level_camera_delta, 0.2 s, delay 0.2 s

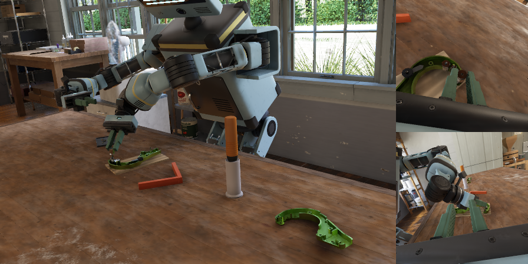R -443 320 1508, 72 0 -70, -70 0 -72, 26. L -330 440 1306, -24 62 -75, -95 -1 30, 17. Base. Camera 1264, -2 30 95, 100 7 0

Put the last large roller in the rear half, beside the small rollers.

R500500500500500500499 L501506500501500500483
